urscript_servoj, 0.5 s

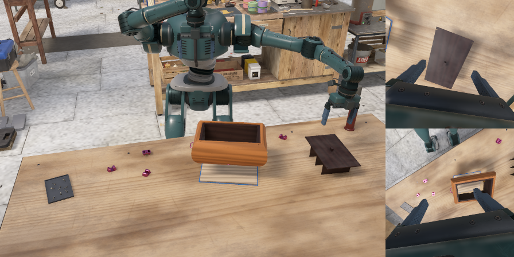R joints 115 7 -77 76 -68 110 -104, 416 21 457, 0 0 -100, 0 100 0, 110. L joints 71 72 -68 58 90 -92 3, 446 589 187, 1 -12 -99, -30 95 -12, 110. Torso joints 406. Base. Camera 1817 116 994, -85 -7 -53, -7 100 -3
servoj([2.0056, 0.1154, -1.3490, 1.3233, -1.1950, 1.9190, -1.8177]) # right
rq_move(0) # right
servoj([1.2440, 1.2568, -1.1807, 1.0183, 1.5639, -1.6053, 0.0452]) # left
rq_move(0) # left
set_torso([0.406])
set_base([0.000, 0.000, 0.0000])

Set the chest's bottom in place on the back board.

servoj([2.0036, 0.1170, -1.3498, 1.3274, -1.1957, 1.9170, -1.8160]) # right
servoj([1.4211, 1.1574, -1.3802, 0.9782, 1.5039, -1.5848, 0.0211]) # left
set_torso([0.407])
set_base([0.000, 0.000, 0.0001])
